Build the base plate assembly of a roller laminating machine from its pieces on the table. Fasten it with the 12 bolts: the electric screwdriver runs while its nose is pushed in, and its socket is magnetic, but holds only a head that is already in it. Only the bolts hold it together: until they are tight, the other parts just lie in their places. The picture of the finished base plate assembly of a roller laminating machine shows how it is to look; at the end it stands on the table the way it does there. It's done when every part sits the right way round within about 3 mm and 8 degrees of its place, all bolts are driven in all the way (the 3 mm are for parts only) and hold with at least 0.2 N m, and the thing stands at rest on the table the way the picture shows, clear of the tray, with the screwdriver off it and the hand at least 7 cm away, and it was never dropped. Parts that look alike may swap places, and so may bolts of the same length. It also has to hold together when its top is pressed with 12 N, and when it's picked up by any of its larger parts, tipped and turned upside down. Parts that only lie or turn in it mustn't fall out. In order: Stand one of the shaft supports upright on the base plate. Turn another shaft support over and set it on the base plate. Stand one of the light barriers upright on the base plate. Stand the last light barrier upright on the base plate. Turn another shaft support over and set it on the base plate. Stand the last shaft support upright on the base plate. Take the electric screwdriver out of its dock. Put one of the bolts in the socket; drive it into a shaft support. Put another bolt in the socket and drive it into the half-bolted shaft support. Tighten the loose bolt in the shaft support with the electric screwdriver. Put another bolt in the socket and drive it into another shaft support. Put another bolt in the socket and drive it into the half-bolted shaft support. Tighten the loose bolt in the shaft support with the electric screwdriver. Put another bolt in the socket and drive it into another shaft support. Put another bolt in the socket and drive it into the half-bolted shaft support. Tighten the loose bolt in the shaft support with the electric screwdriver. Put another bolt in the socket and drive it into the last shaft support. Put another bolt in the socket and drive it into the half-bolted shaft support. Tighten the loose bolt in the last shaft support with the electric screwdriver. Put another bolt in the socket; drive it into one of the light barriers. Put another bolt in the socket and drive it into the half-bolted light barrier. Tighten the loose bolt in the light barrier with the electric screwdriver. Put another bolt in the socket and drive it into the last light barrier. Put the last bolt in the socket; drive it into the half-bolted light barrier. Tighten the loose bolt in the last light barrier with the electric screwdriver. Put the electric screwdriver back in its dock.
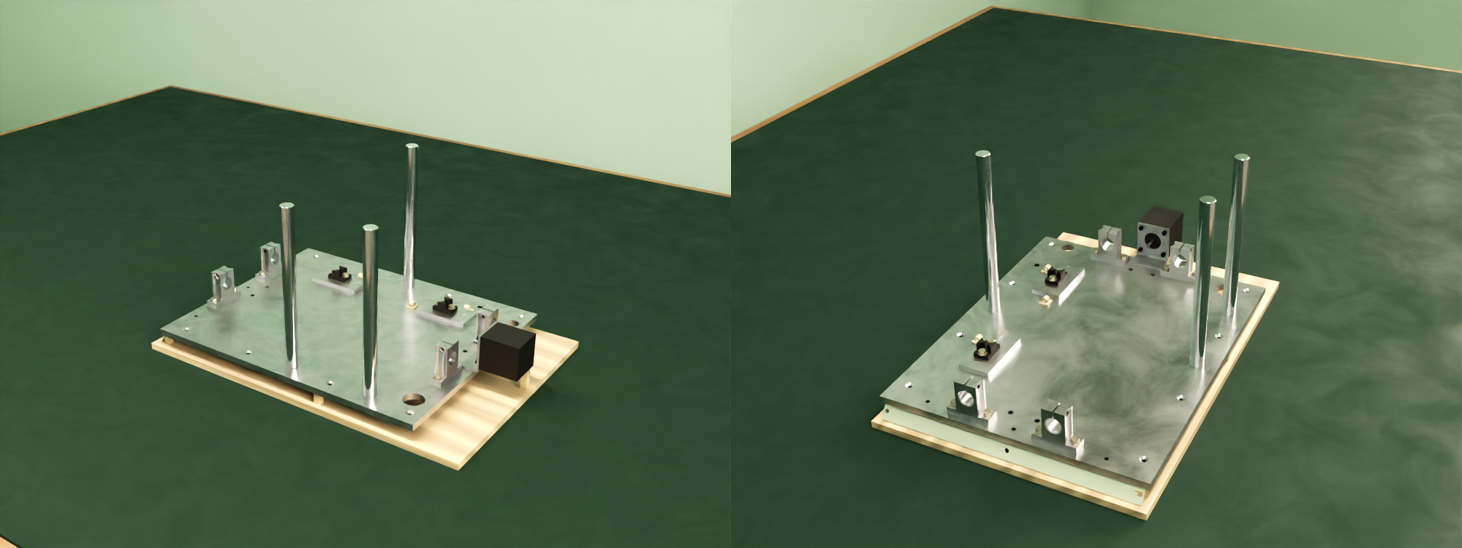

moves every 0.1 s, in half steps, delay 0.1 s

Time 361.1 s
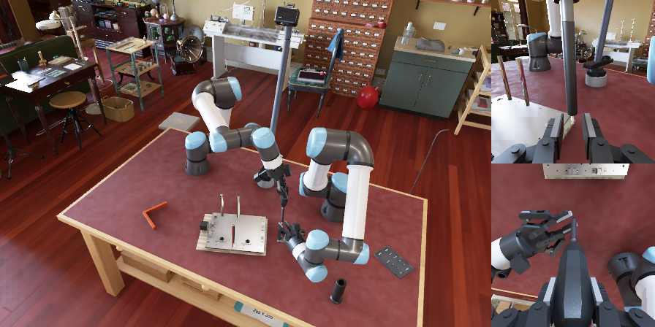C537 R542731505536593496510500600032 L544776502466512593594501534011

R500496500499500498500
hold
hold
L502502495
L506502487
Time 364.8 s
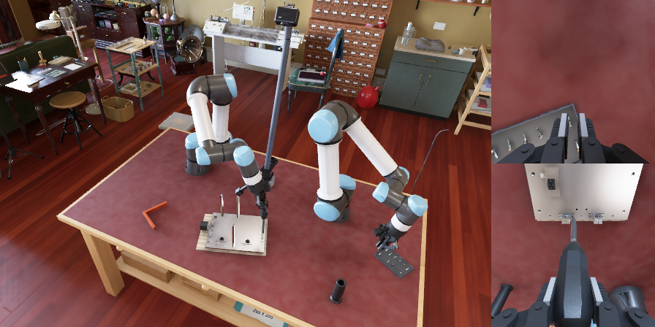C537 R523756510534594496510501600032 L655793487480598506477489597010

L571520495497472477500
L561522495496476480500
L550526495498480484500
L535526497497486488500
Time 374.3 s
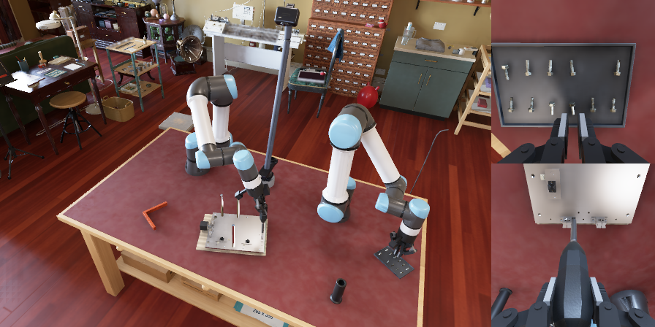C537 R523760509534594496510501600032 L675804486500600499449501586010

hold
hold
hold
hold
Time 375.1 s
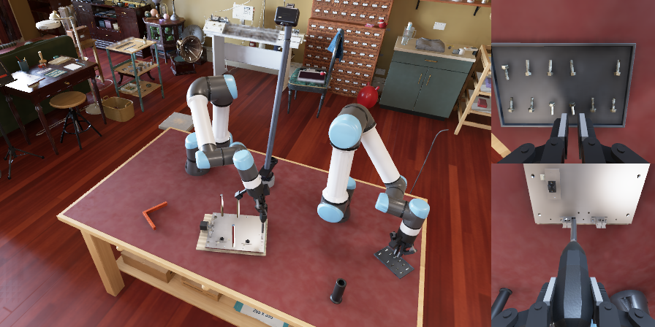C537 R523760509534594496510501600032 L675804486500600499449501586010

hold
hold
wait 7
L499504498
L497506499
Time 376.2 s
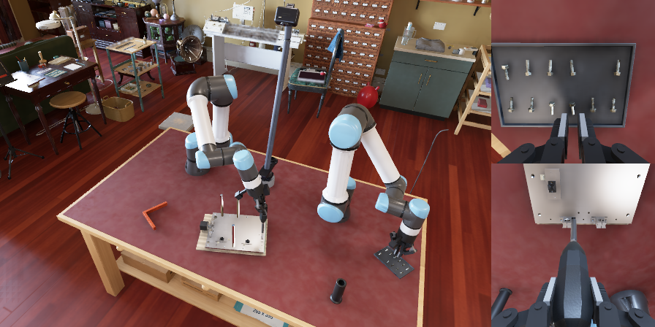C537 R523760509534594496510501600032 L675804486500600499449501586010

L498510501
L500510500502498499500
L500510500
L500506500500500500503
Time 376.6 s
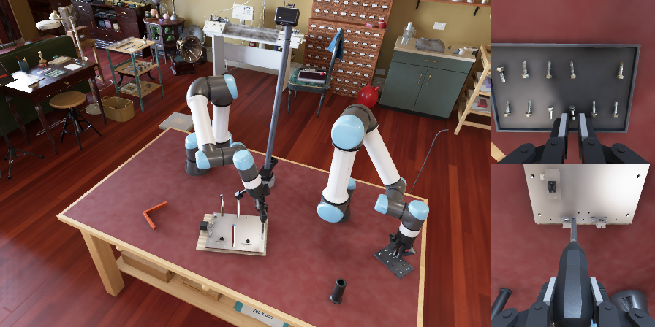C537 R523760509534594496510501600032 L675806486500600500448500586010

L500504500500500500503
L500500500500500500495
hold
hold
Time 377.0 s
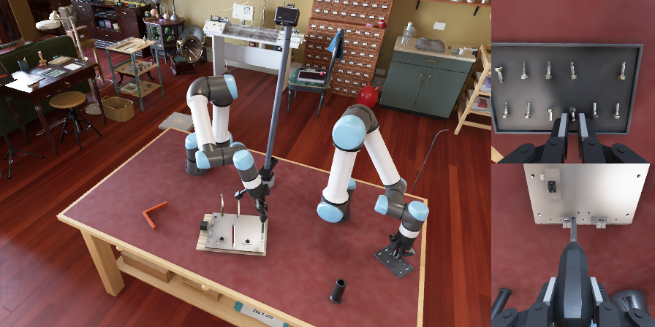C537 R523760509534594496510501600032 L675806486500600500448500586006

hold
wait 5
L497500499
L495500498
L495502498
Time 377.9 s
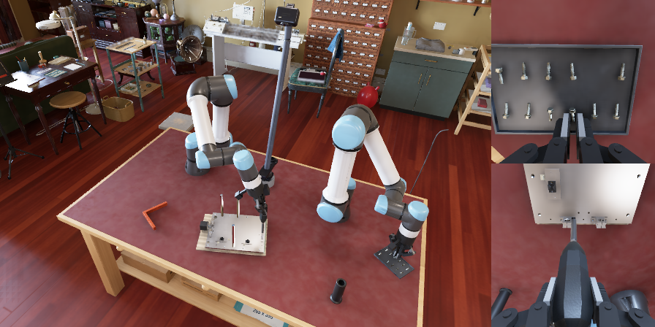C537 R523760509534594496510501600032 L675806486500600500448500586006

L497504499
L499504498500500500494
hold
L500502500
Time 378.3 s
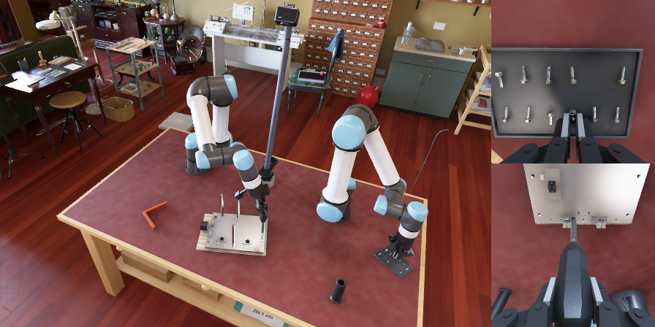C537 R523760509534594496510501600032 L674807485500600500449500586002

hold
hold
hold
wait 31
R500502500 L500498500
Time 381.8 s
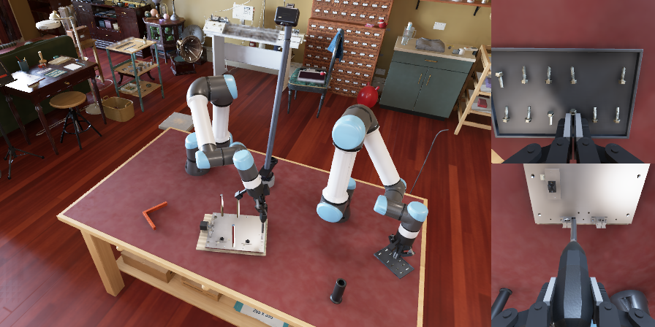C537 R523760509534594496510501600032 L674807485500600500448500586002

R500496500 L498492501
R500488500 L496484501501502502500
R500478500 L490478502500504504500
R500466500 L475474503500510506500
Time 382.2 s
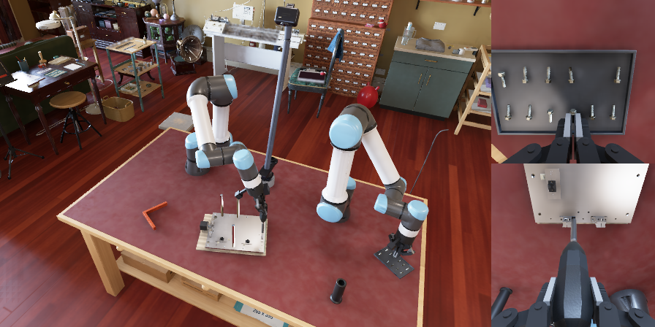C537 R523758509534594496510501600032 L674804485499600500449500586002

R503460501 L461472505502516510500
R507456501 L447476506504522516500
R516450502 L437480508504524520500
R528444506 L431484511505526522500
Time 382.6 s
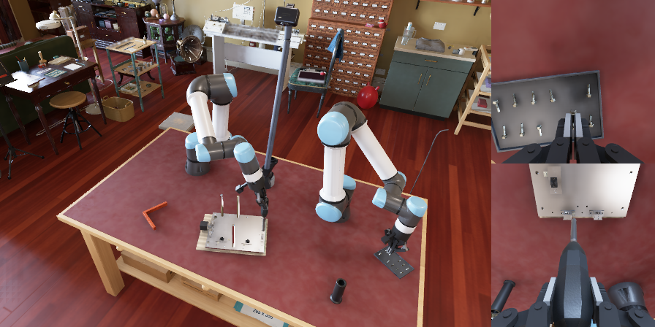C537 R524750509534594496510501600032 L664799487491600502462495592002

R541440510 L429484511505528522500
R554438511 L426484510505528524500
R561442512 L426484510505528524500
R559454513501500502500 L426486510505528524500
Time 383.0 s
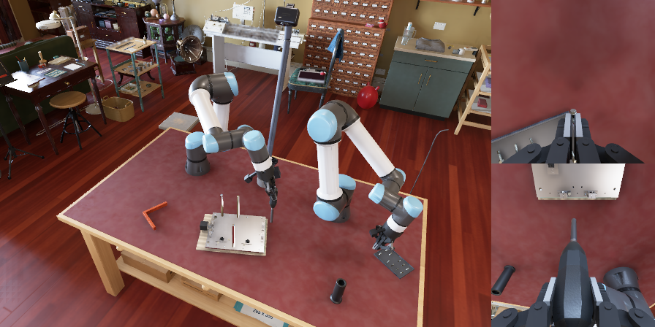C537 R534737511533594496510501600032 L648796489477597509483487598002

R552464511 L426486510505528524500
R535478507 L427488512506528526500
R519488505 L427488512506526526500
R510494503 L426486510508526525500
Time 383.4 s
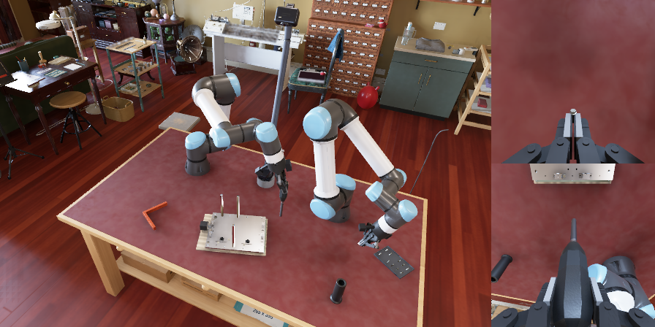C537 R543730513532595496510501600032 L632793492464591519507482598002

L428486510508526525500
L427490512508526525500
L425490513508526525500
L427488512508526525500
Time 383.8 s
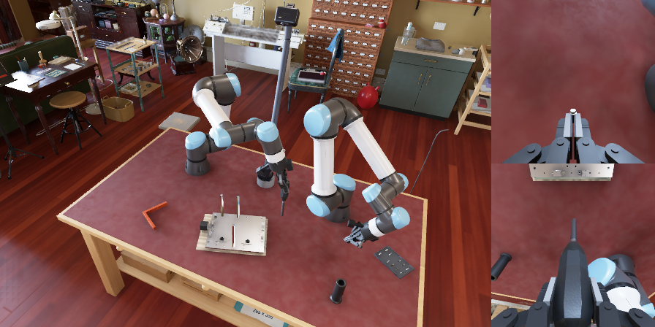C537 R544730514533594496510500600032 L616790494454583533530480593002

L429488511508524525500
L428490510509524527500
L428490510510524526500
L427492512512522525500
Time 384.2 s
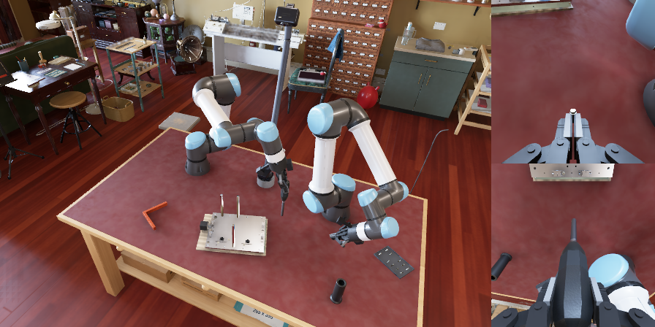C537 R544730513533594496510501600032 L599788497448571547551481584002

L429492511510522526500
L429492511513522527500
L426490510515520526500
L427492512515520526500
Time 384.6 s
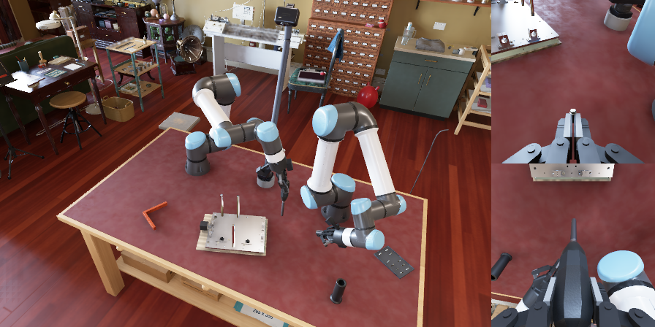C537 R544730513533594496510501600032 L583786499446556563568485572002

L429492511514520524500
L428492510517520526500
L428494510517518526500
L429494511519518525500
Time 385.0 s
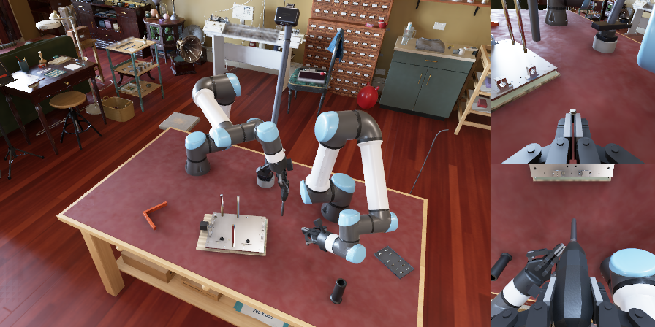C537 R544730513533594496510501600032 L568784502450539577581491558002

L429494511520518522500
L434494512519514520500
L441492515518512519500
L452490519514508514500
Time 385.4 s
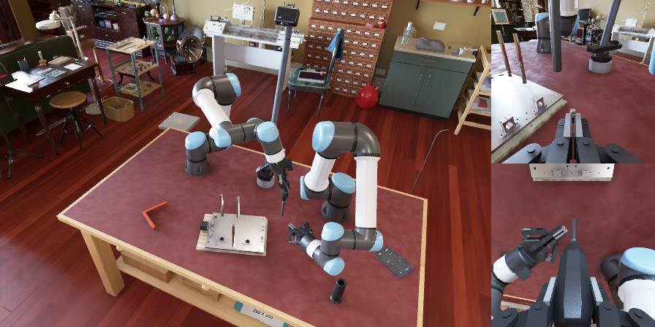C537 R544730514533594496510501600032 L553783505456521587589498546002

L464490523510506509500
L477490522506502504500
L486492519
L493494514
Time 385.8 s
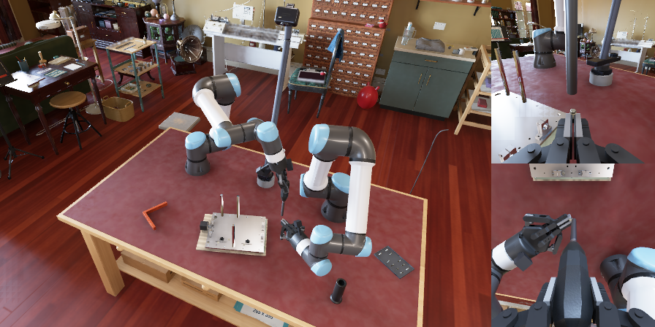C537 R544730513533594496510500600032 L546780510458513590591500542002

L496496510
hold
hold
hold
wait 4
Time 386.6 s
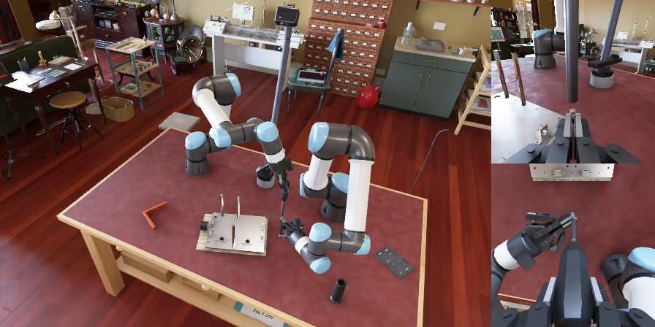C537 R544730514533594496510501600032 L545780512458513590591500542002

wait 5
L500498500
L499492498
L499488498
L500488500
L500490500
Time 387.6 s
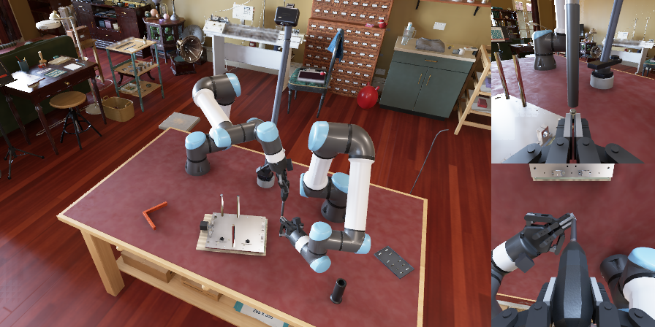C537 R544730513533594496510500600032 L545778511458513590591500542002

L500492500
L500492500
L500490500
L500488500
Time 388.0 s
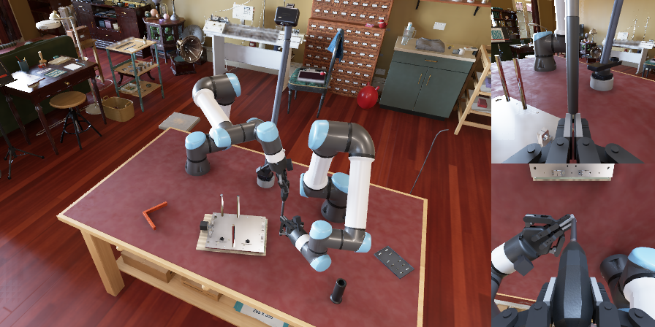C537 R544730513533594496510501600032 L545776511458513590591500542002

L500488500
L500490500
hold
L500498500
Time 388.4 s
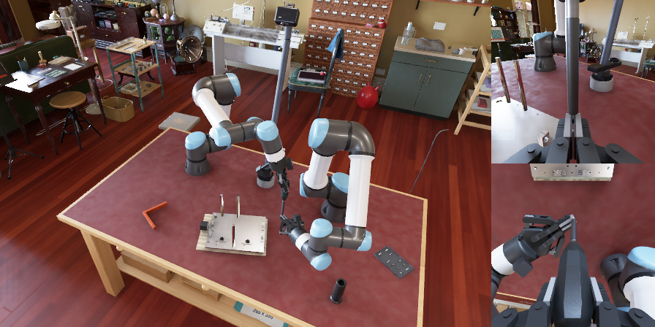C537 R544729513533594496510501600032 L545774511458513590591500542002

L500504500
L500506500
L500504500501500502500
hold
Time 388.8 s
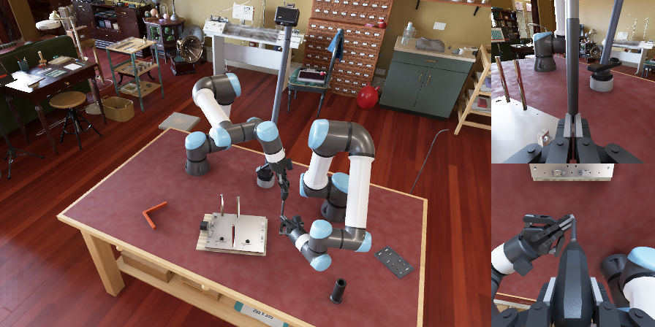C537 R544729513533594496510501600032 L545775511458513590591500542002

hold
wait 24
L500500500500500500514
L500500500500500500504
hold
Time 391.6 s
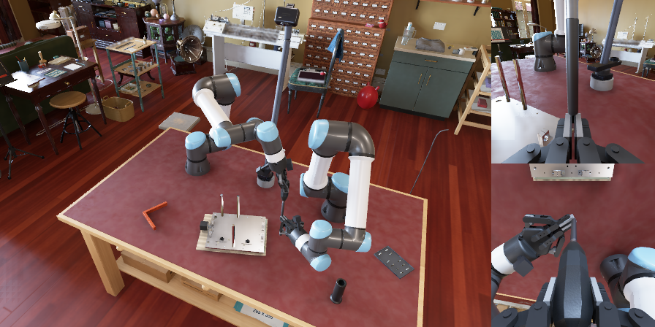C537 R544730514533594496510500600032 L545776511458513590591500542017

hold
hold
L500500496
L504502490
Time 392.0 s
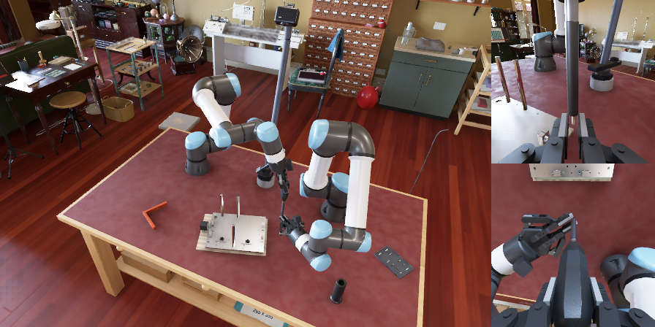C537 R544730513533594496510500600032 L545775511458513590591500542010

L508502484
R497500499 L515502479
R489504494 L524504475497496497500
R475508486 L537506474491492493500
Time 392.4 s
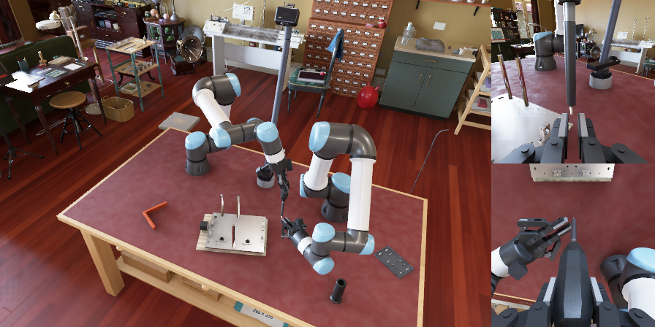C537 R544730513533594496510501600032 L548776507458513590590500543010

R461518477 L550506480487490488500
R447530470 L560506482482488483500
R436544465 L568508486481484480500
R436552463 L572508486480482478500
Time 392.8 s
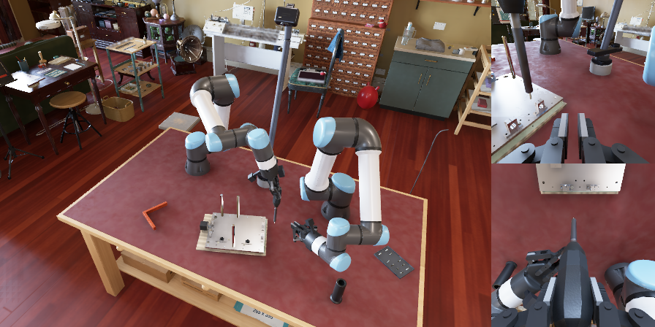C537 R534736508533594496510500600032 L559777502452527583586496551010

R444556469500500500500 L575508487480482478500
R461552477 L573508488480482478500
R478546487 L573510488482482477500
R487540494 L574510485483480474500
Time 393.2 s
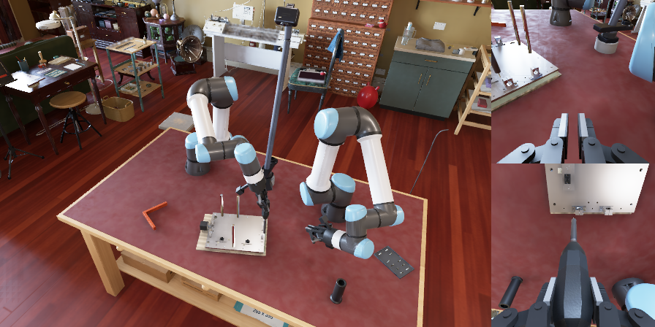C537 R523748502533594497510500600032 L576779499446546570576491565010

R495532498 L574510485485480474500
R500522500 L573510488486480476500
R500514500 L575512487488480475500
R500508500 L574512485488478475500
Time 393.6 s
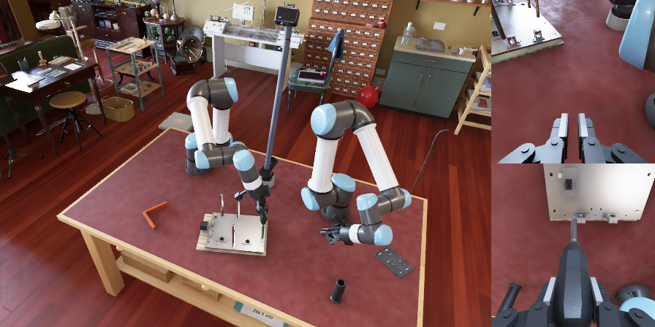C537 R522755501533594496510500600032 L592781496445563555562487578010

L574512485490478474500
L576512485490478474500
L574512485490478476500
L575512487492476475500
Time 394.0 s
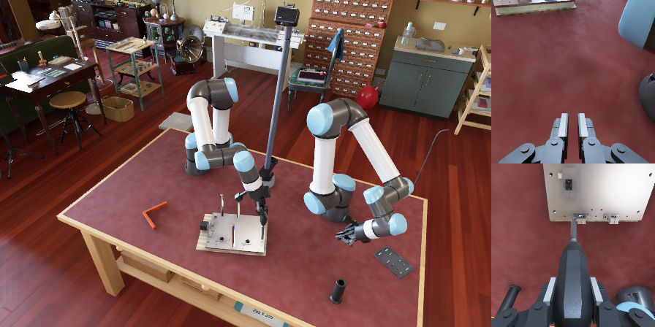C537 R522756501533594496510500600032 L609784493449576540544483588010

L574512485492476475500
L576514485492476475500
L574514485492476475500
L574514485492474475500
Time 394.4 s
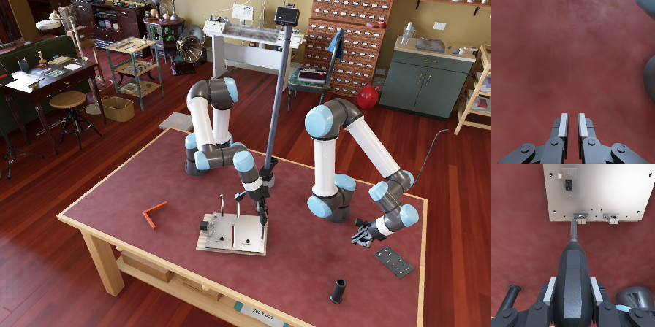C537 R522756501533594496510500600032 L626787490456586526523483596010

L575516487494474474500
L575516487495474476500
L574516485495474476500
L576516485495474476500
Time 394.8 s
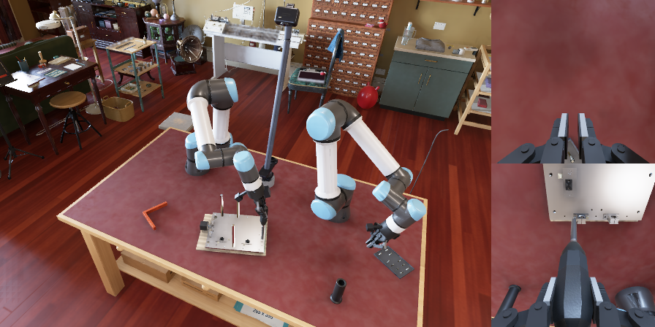C537 R522756501533594496510500600032 L642790487467593514500485599010

L576518485495474476500
L576520486495472476500
L575518487495472476500
L572520486497474477500
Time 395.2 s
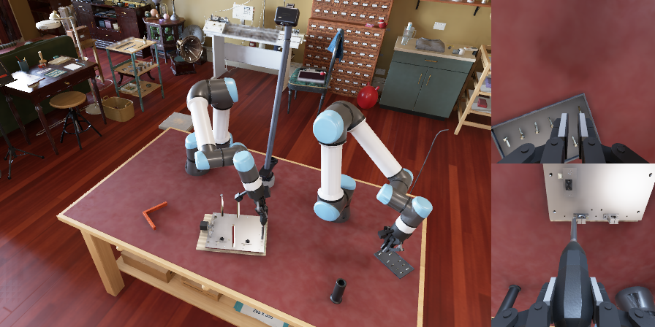C537 R522756501533594496510500600032 L659794484481598506478490597010

L572522486497474477500
L564522487496476480500
L552524490495480483500
L538526493497486486500
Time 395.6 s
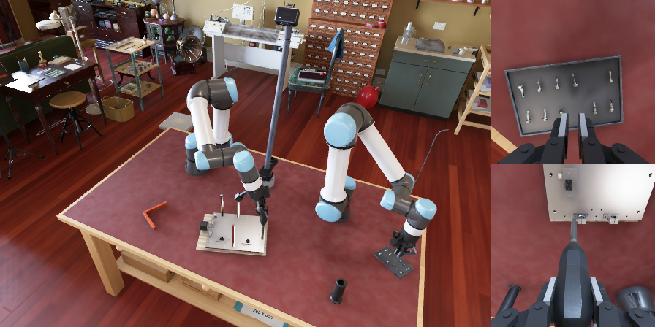C537 R522756501533594496510500600032 L674798481495600501459497591010

L522524495499492492500
L509520496499496496500
L502516499
L500508500
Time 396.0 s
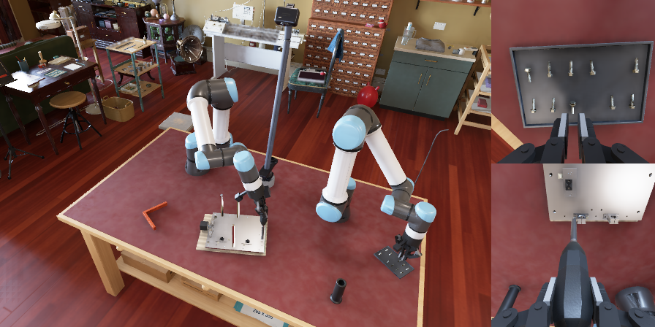C537 R522756501533594496510500600032 L678803481499600500453500588010

hold
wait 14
R498498501
R499500503
R499502503
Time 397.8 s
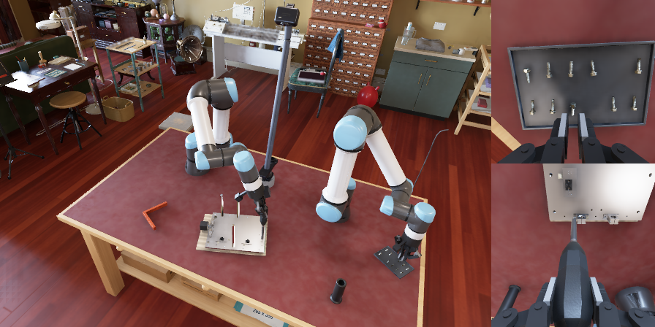C537 R522756501533594496510500600032 L678804481500600500453500588010

R499502503
R499500503
R500500500
R500504500
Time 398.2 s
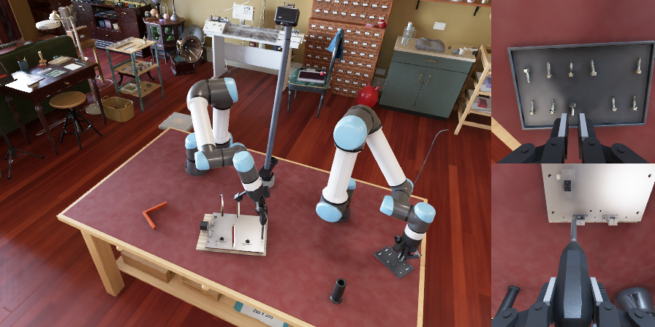C537 R522756502533594496510500600032 L678804481500600500453500588010

R500506500
R500504500
hold
hold
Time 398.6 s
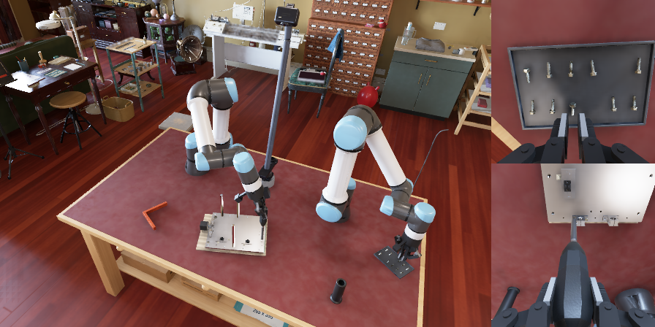C537 R522757502533594496510500600032 L678804481500600500453500588010

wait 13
R500500500
R500502500
R500504500
R500506500
